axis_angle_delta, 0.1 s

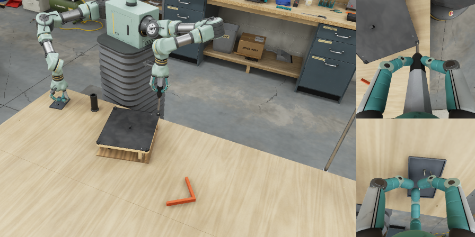R 498 -109 31, 0 0 -100, 3 -100 0, 10, tips 0 -13 133, 11 6 133, -11 6 132. L 266 433 255, 2 -2 -100, -77 -64 0, 22, tips 0 21 145, 13 -7 146, -19 -11 146. Base. Camera 1358 1321 1162, -65 -45 -61, -61 79 8

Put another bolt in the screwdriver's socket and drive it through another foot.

right position: 0.0 0.0 0.0; gripper: 0.9; thumb: 0.0 0.0 0.0; index: 0.0 0.0 0.0; middle: 0.0 0.0 0.0
left position: 0.0 0.0 1.0; rotation: -0.44 0.68 -0.58 0.1; gripper: 0.7; thumb: 0.0 -1.7 -0.8; index: -2.3 1.3 -1.6; middle: 2.4 1.4 -1.5
base: 0.0 0.0 0.0
